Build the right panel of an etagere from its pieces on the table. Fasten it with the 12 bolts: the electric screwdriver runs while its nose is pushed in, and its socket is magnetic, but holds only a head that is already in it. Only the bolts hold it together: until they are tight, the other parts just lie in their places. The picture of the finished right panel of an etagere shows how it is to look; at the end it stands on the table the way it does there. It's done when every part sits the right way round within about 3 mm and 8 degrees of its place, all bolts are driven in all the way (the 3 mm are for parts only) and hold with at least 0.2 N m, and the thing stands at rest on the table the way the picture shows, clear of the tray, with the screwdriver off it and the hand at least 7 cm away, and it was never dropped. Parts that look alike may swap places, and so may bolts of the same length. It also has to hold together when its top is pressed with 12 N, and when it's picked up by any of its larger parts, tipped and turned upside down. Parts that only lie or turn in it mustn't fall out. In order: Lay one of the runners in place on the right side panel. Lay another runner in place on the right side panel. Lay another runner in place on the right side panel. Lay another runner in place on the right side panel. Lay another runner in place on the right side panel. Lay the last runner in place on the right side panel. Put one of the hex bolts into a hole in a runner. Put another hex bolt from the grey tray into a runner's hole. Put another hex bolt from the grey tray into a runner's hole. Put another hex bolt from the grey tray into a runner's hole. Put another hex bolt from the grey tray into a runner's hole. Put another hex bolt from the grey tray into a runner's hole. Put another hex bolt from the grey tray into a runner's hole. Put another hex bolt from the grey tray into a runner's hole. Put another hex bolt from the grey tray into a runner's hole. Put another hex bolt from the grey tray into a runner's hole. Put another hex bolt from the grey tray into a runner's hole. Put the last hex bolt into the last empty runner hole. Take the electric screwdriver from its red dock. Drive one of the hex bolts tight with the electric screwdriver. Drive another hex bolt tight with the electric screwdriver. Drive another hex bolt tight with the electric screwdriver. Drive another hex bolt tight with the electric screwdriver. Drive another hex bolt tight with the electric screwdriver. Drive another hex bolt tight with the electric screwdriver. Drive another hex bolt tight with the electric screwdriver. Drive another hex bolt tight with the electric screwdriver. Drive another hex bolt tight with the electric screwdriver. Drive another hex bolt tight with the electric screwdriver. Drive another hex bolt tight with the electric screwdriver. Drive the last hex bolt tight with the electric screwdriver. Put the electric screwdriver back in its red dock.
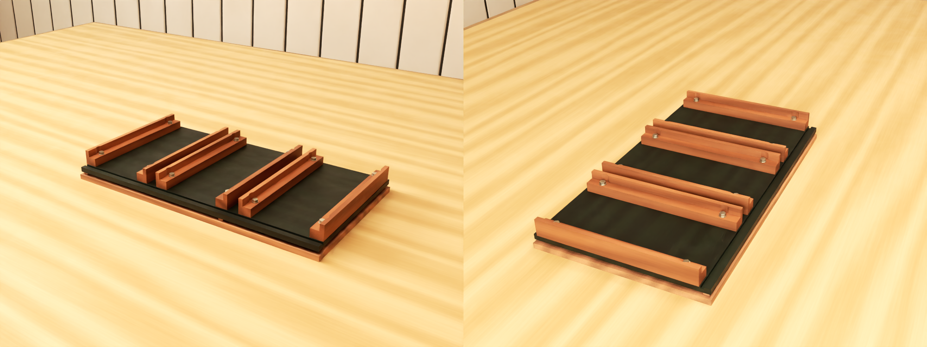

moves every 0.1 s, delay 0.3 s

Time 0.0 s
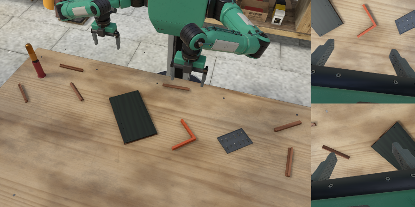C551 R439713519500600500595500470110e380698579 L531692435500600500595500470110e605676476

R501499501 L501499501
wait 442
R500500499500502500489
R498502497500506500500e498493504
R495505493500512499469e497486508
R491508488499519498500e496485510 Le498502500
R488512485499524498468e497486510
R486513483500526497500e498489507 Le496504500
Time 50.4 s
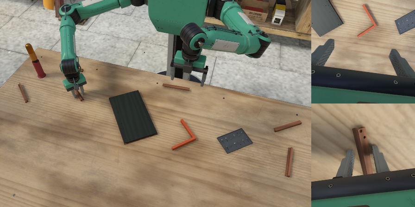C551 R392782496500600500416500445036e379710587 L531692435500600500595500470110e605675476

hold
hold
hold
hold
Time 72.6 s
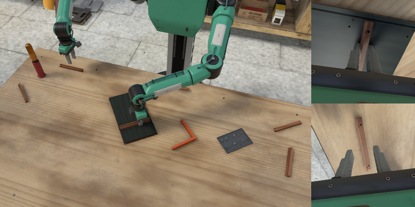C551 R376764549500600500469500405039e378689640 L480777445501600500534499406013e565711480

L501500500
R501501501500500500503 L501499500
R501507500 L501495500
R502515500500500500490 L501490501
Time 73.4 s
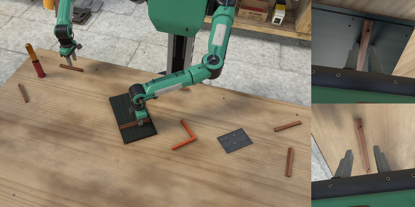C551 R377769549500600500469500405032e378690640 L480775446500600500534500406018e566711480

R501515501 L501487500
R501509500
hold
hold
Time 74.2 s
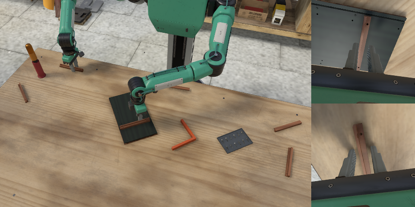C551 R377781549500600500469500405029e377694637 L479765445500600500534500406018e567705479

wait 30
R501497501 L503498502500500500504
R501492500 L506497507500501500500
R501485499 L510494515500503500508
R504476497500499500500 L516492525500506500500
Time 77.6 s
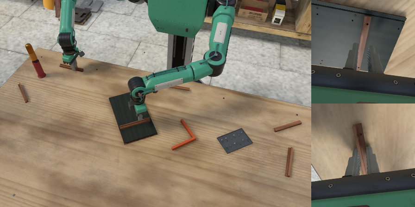C551 R377781549500600500469499405013e377694638 L479766445500600500534500406018e567705479

R509471493501498499500 L520490532500508500507e527495494
R518473485501496498500e497510489 L524489537500510500500
R526478477501495498500 L525489539501510500503
R531484472501493498500 L525491540501510500500
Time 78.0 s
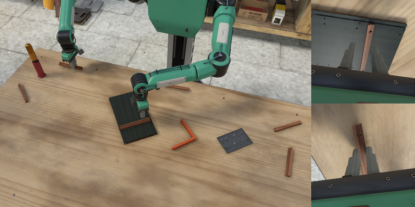C551 R377775549500600499470499405013e377693639 L483764451500600499529499404030e573705477

R534488469500492498500 L526495540501510500500
R536490468500492498500e498527462 L526496539501510500500
R538492468500491498500 L527498540501510499500
R540494469500491498500 L527499541501510499500
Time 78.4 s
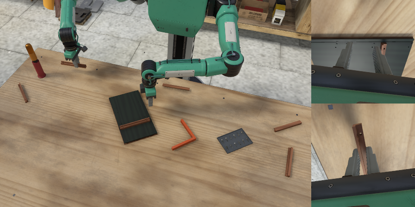C551 R387766539503600501478502403013e376699631 L494759468500600499515499401040e587702475

R540496471500491499500 L526500541501510500500
R540497472500491500500 L525503540501510500500
R542498472500491500500 L526505541501510500500
R543497473500491500500 L525507539501510499500e514503502
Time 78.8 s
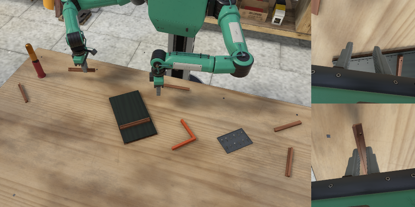C551 R403763525506600502490502400013e376711615 L505758485500600499500499400040e597703475

R545496475499490500500 L523507537501510499500
R545496477499490500500 L520506532501508500500
R544497480499491501500 L515505524500506500500
R545497481498491502500e516507458 L508502513500503500500
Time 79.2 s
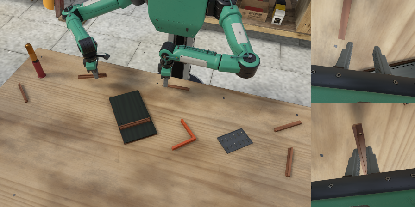C551 R420762513506600503504503400013e380720596 L515760501500600500485500401040e605705476

R546500482498490502500e515499458
R546504483498490502500
R544506485498491502500
R537507488498493502500
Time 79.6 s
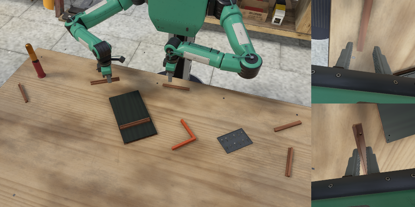C551 R440761503504600502518501402013e386724578 L521763511500600500476500403040e607707476

R527505491499494501500
R514502496
hold
hold
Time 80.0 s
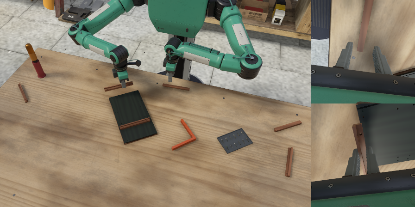C551 R458763496500600500531500405013e394726562 L522763511500600500476500403040e607707476

hold
hold
hold
hold
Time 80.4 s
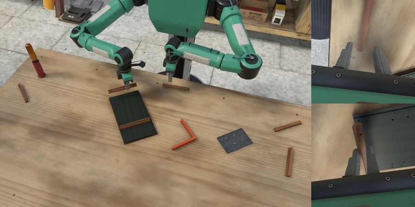C551 R461764495500600500534500406013e396727560 L521763511500600500476500403040e607707476

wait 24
R501500501
R501506501
R500514502
R500522503
R501527502499500500500
R501522502
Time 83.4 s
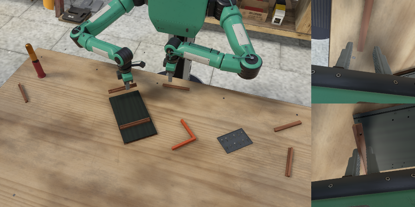C551 R461765495500600500534500406013e397727560 L521763511500600500476500403040e607707476

R500513502
R500508501
R500505500
R501504500
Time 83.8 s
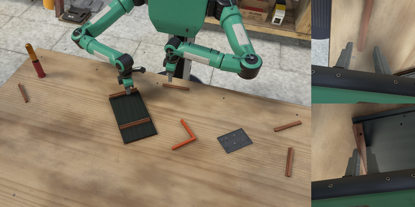C551 R461776496500600500534499406013e397731562 L521763511500600500476500403040e607707476

hold
hold
hold
hold
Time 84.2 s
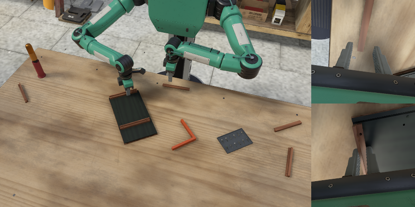C551 R461777496500600499534499406013e397732563 L521763512500600500476500403040e607707476

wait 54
R501504501500500500514
R501504501500500500505
hold
hold
R500499501 L500502501500500500497
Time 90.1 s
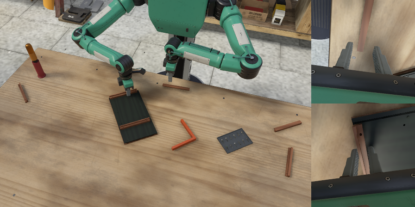C551 R461777496500600499534499406019e397732563 L521763511500600500476500403040e607707476

R500496501 L500509501500500500507
R500489501 L501517501500500500495e500507501
R500479501 L501525502
R500474501 L502528502
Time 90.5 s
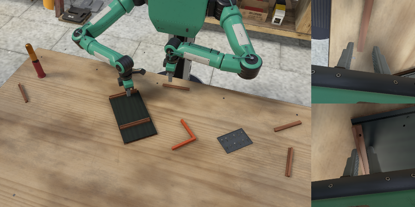C551 R461778496500600499534499406018e397732563 L521764511500600500476500403037e607707476

R501473500 L502526501
R501478500 L502521500500501500500
L501515500
R500497501 L500509500500500500503
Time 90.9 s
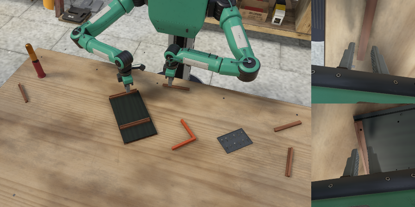C551 R461769496500600499534499406018e396730562 L522774512500600500476500403032e607712477

L500504500
L501500501500500500495
L501499501500500500465
hold
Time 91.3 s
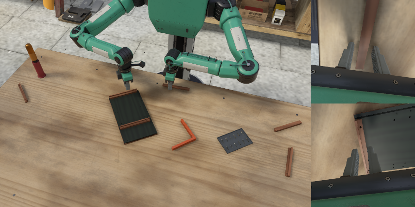C551 R461765496500600499534499406018e396727560 L522780511501600501475501403035e608716478

hold
hold
hold
hold
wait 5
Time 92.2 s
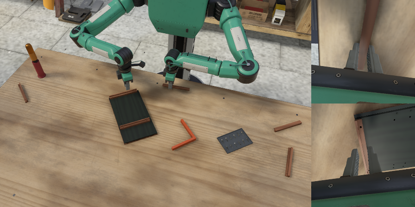C551 R461765496500600499534499406018e396727560 L522780511501600501475501403016e608716478

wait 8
R501498500500501500503
R501494499500503498500 L500495501
R502488498501506495507 L500488501
R503479495502512490500 L498478500498501501500
R504470492503516486505 L495469499497503502500
R505466491504518485500 L487466496493507503500
R505465491506519484500 L478466491489511505500e481474494
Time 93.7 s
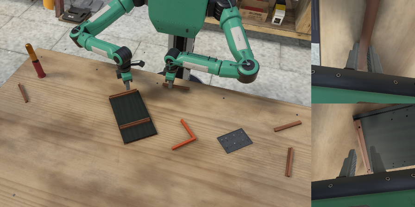C551 R461763495504600500530499405028e396727560 L522778512501600500475501403016e608715478

R505466492507519484500 L470466488485516506500
R505466492508519484500 L466465486481518506500
R506467492509519484500 L464467486479519505500
R506467491510518484500 L464470486478518504500
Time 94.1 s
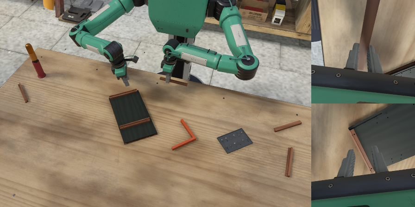C551 R463749491526597502503502400033e395725560 L516765509495599491466489407016e603706476

R506467490511517484500 L464471486478518503500
R506467490512516485500 L465471485478517502500
R507467490514515485500 L464472485477516501500
R507468490514515485500 L464475486476515500500
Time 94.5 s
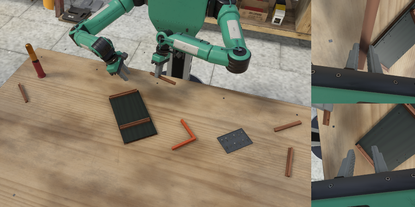C551 R465735487549587504477517404033e396724559 L500751503482592465444461427016e590694474

R505474491512512487500 L465478487476515498500
R503480493510509490500 L467480487477513497500
R503488497506505494500 L471484488479511498500e474479509
L477488491483508498500
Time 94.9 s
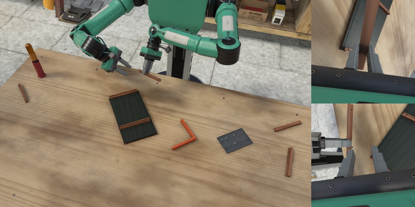C551 R467721482569572506463543418033e398723556 L484739496469576442430441460016e576683476

L489493496491504499500
L497497499
hold
L502499500
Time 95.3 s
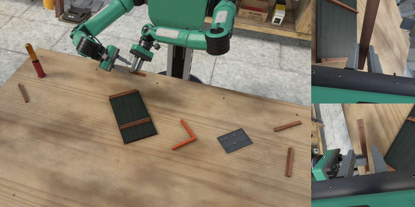C551 R468715480577564507461554425033e399723555 L471733491461557427423436491016e565674480

hold
hold
hold
hold
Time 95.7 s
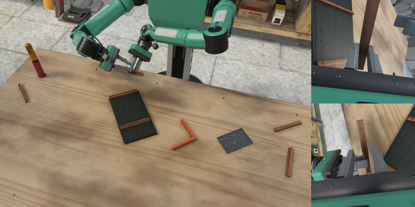C551 R468716480576564507461554425033e399723555 L470732490461555426423436493016e564673480

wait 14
R505502501
R511508502500501501500
R517515503501501501497
R522519503501501501507
R521518503
R515513502
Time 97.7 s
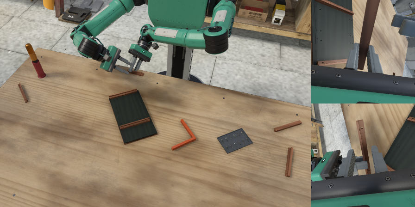C551 R469717480576564506461554425033e399724555 L470732491461555426423436493016e564674480

R508506501
R504502501
hold
hold
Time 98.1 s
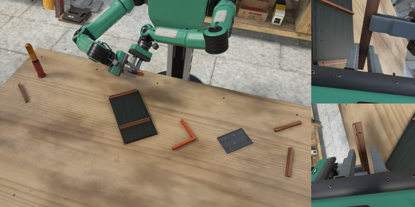C551 R477725481576565506459554426030e401728555 L470732490461555426423436493016e564674480

R501499501500501500470
hold
R501499501500500500500
hold
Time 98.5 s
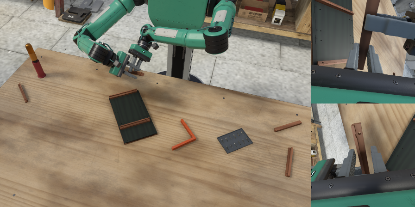C551 R478726481576565506459554426030e401728555 L470732491461555426423436493016e564674480

hold
hold
hold
hold
hold
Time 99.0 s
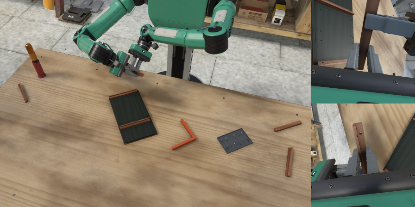C551 R478726482576565506459555427013e401728555 L470732490461555426423436493016e564674480

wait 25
L502499501500501500515
hold
L501499501
hold
L501499501
L504496504
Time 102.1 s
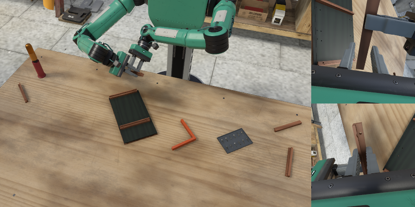C551 R478726482576565506459554427013e401728555 L470732490461555427423436494031e564673480

L507493509
L510488516500500499500
L511485521501501498500
R501502500498498502500 L511485520503504493500
R500506499496496504500 L509487515505507486500
